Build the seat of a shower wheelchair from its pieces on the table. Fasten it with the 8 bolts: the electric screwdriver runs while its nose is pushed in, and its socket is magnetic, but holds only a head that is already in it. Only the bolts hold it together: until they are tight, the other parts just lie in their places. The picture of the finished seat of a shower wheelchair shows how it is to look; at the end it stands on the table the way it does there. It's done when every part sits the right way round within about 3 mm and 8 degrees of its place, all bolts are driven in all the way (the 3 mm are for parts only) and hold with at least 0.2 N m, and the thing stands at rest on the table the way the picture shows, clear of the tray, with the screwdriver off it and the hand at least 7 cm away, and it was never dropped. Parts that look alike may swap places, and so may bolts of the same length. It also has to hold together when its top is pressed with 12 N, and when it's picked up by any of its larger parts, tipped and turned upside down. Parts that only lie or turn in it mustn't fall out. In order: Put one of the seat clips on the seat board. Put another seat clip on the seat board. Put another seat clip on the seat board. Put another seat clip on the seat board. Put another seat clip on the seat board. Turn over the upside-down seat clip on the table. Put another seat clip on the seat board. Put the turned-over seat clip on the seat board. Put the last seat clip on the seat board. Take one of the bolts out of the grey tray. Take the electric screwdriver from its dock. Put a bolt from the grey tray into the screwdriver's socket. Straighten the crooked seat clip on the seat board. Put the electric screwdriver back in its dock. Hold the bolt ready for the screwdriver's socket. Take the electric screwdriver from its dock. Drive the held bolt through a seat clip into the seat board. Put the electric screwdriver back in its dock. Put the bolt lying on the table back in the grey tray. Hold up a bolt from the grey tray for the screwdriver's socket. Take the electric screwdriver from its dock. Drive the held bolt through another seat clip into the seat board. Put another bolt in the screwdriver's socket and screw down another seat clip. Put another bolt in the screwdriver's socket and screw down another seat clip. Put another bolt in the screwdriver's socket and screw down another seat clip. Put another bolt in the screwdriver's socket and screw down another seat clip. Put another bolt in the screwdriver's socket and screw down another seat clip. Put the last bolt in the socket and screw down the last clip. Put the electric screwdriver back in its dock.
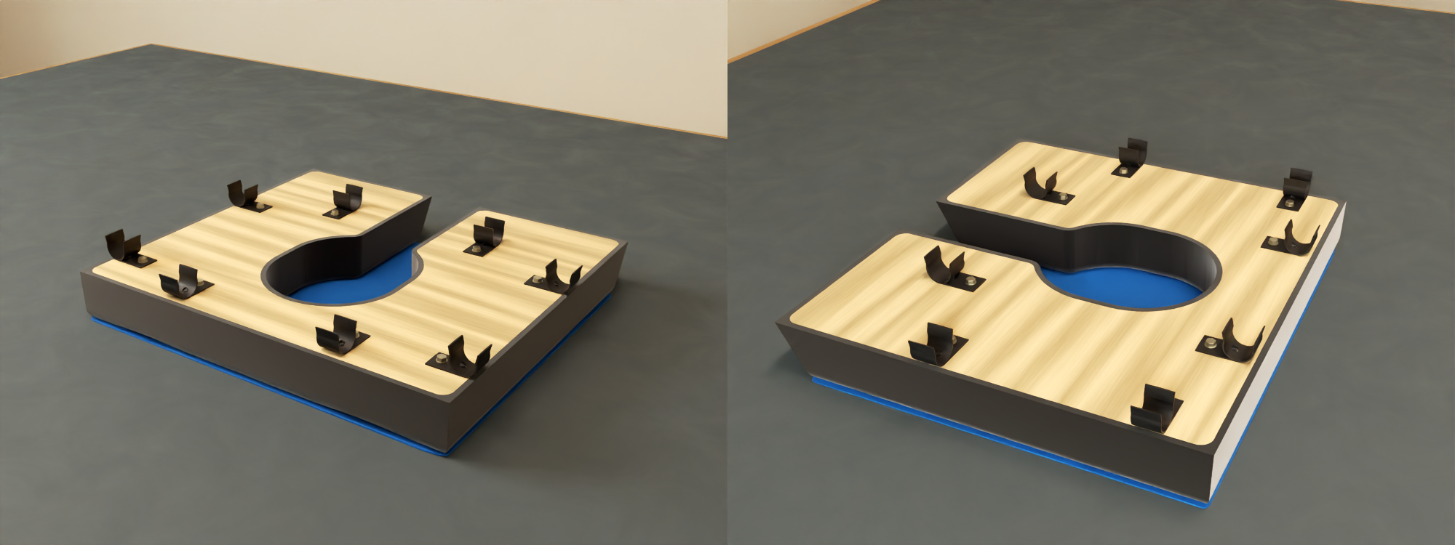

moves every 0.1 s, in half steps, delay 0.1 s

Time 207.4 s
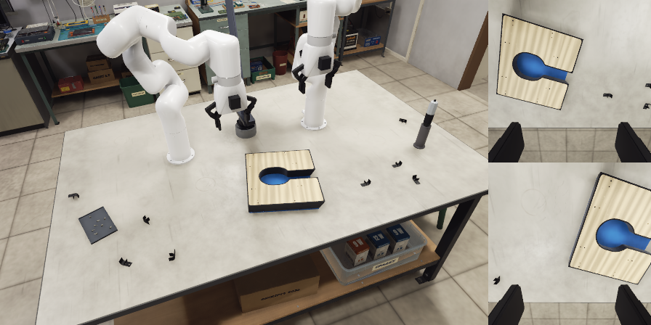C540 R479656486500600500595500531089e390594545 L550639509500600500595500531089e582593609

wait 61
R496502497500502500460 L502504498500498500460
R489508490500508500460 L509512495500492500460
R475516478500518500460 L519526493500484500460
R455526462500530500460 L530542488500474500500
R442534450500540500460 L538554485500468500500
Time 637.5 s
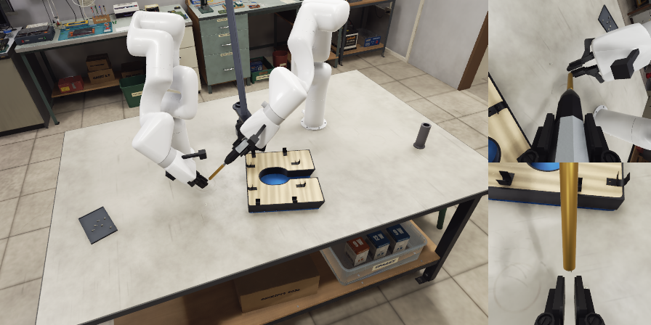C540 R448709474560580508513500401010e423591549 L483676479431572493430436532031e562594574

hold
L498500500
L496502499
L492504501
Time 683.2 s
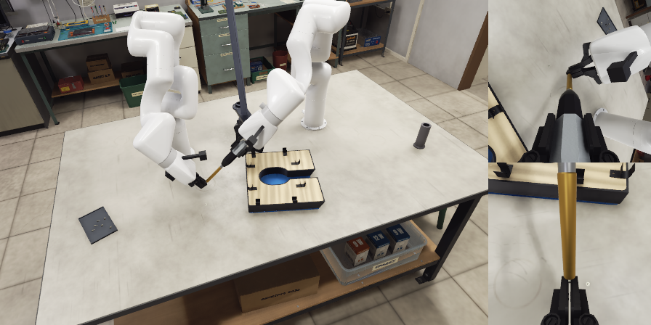C540 R446710474557582508513500401002e423591549 L481677479430571491431436532029e562594574

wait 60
R500500500500500500514
R500500500500500500503
hold
L506494501
L516482500
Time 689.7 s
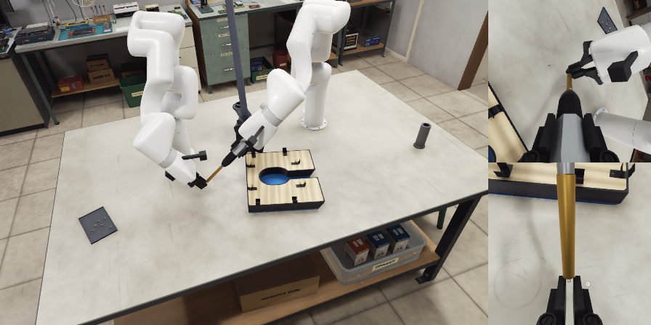C540 R447710474557582508513500401008e423591549 L481678480430571491430436532029e562594574

L527470498501494496500
L533464498504486488500
L527462498507478477500
L521468495511472465500
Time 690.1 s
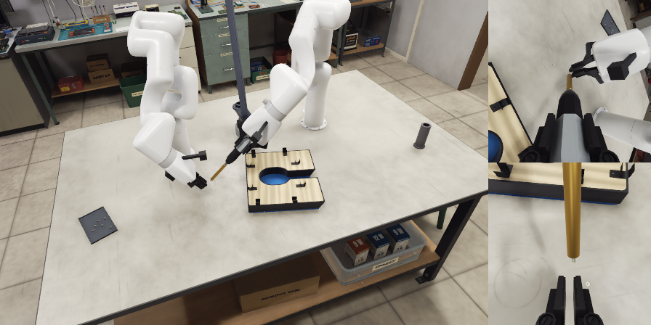C540 R446710474557582508513500401008e423591549 L487672479435575488425439526029e564592579

L513472494514466459500
L513470494516464460500
L515474494517466462500
L517480492522466461500
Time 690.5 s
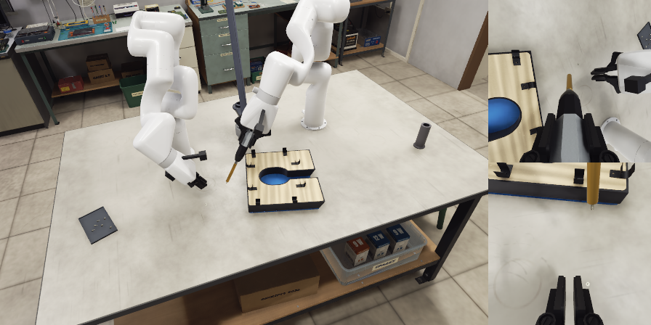C540 R446710474557582508513500401008e423591549 L490667478462591485408462501029e563593579

L519490491523468461500
L521502491525468461500
L519524491522474469500
L515544494517482478500
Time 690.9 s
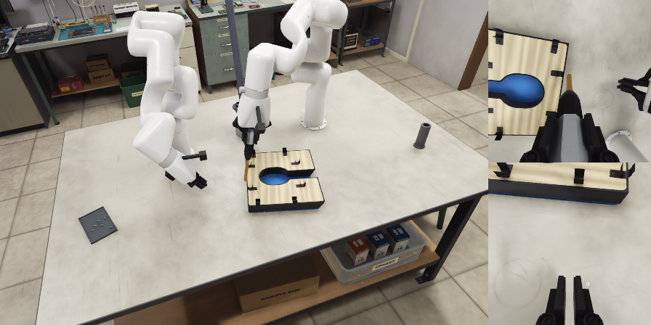C540 R446710474557582508513500401008e423591549 L494666477491599495404490475029e558597568

L506550497510490487500
L500538500
L496518501
L498508502
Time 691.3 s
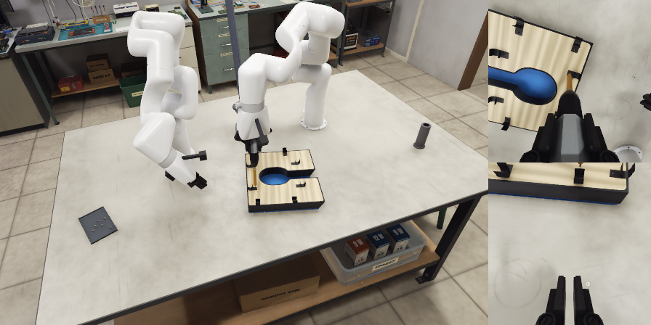C540 R446710474557582508513500401008e423591549 L495674476499600501405499469029e556599564

hold
hold
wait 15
L500498498
hold
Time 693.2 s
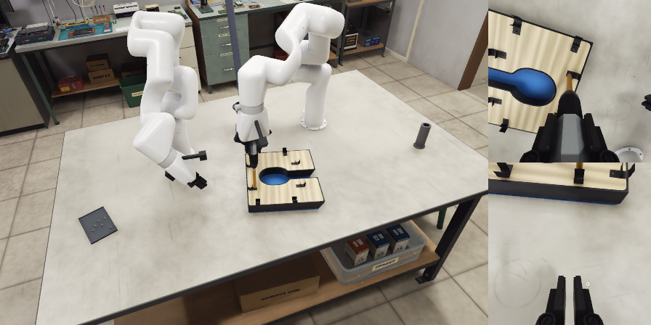C540 R446710474557582508513500401008e423591549 L495675476499600501405499469029e556599564

L502500498
hold
hold
L500500500
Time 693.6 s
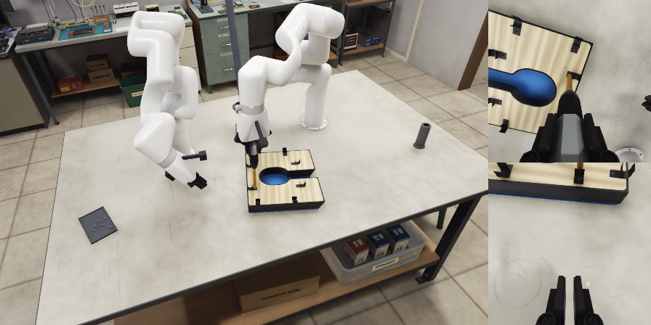C540 R446710474557582508513500401008e423591549 L495676476499600501405499469029e556599563

hold
L502502502
L502502500
L502502500
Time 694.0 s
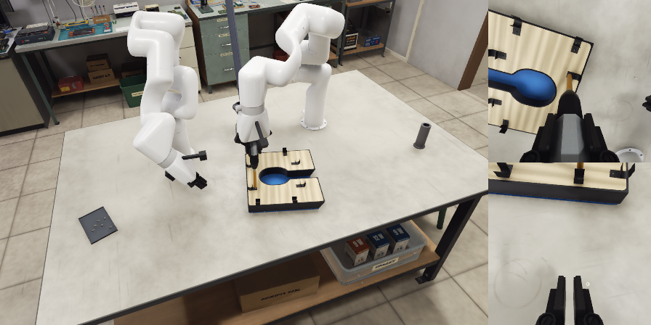C540 R446710474557582508513500401008e423591549 L496676476499600501405499469029e556599564

L500502500
hold
L500502500
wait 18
L500498500
L500494500
L498494502
L494494499498500498500
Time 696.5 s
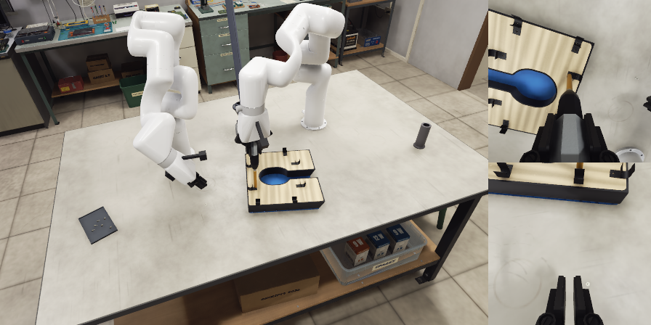C540 R446710474557582508513500401008e423591549 L496676476499600501405499469029e556599564

L494496499
hold
L502500498
L500502500
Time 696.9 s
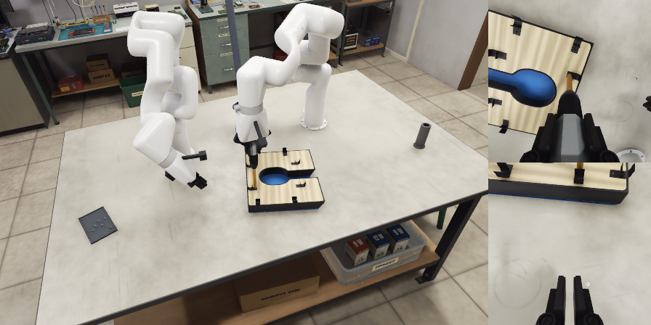C540 R446710474557582508513500401008e423591549 L495676476500600500405500469029e555599564

hold
L500504500
hold
hold
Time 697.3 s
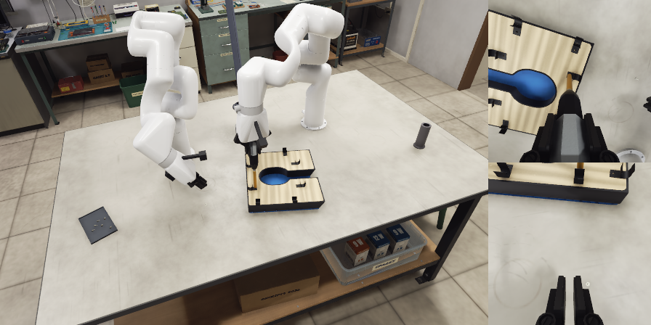C540 R446710474557582508513500401008e423591549 L495676476500600500405500469029e555599563

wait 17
L500502500
L500498502
L500494502
L500494498502500502500
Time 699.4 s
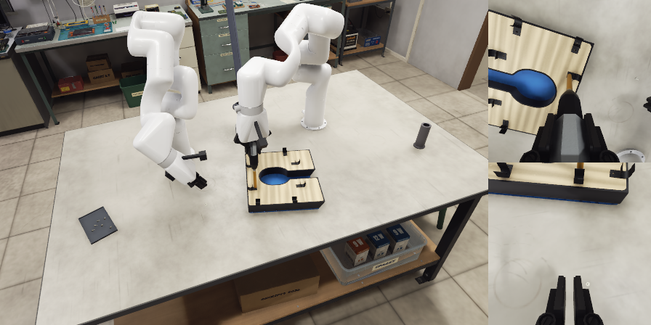C540 R446710474557582508513500401008e423591549 L495676477500600500405500469029e555599564

L503492494504500503500
L503496494
hold
L498502500
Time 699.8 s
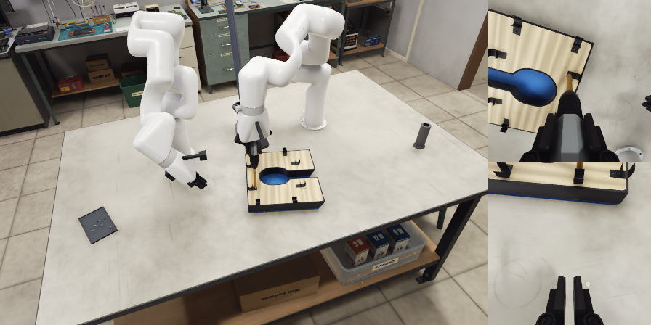C540 R446710474557582508513500401008e423591549 L496676476499600502405499469029e555600563

L500502500
L500504500
L500504500
hold
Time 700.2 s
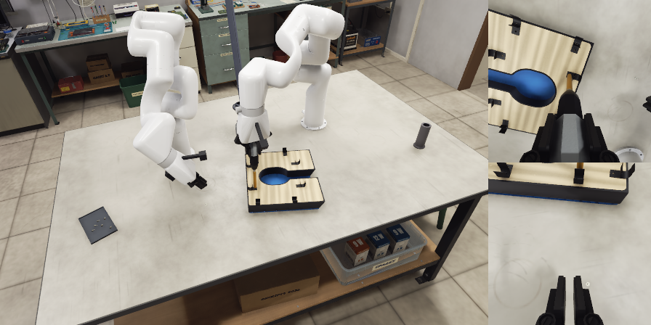C540 R446710474557582508513500401008e423591549 L495677476499600502405499469029e555600563

hold
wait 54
L500500500
L500502500
L500504500
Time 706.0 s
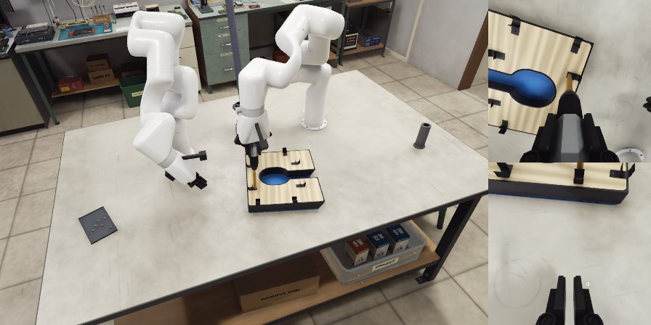C540 R446710474557582508513500401008e423591549 L495677476499600502405499469029e555600563

L502504500
hold
L500504502
hold
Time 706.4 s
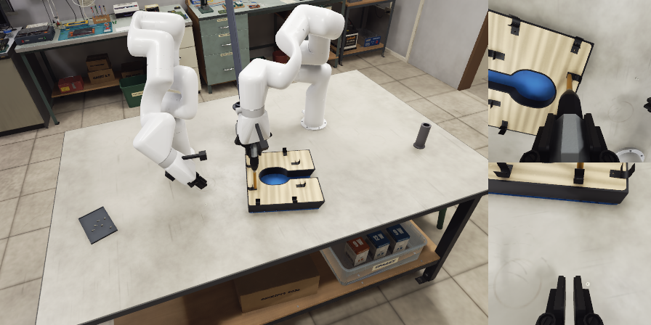C540 R446710474557582508513500401008e423591549 L496677476499600501405499469029e556600563

hold
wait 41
L502506502
L502508500
L502510500
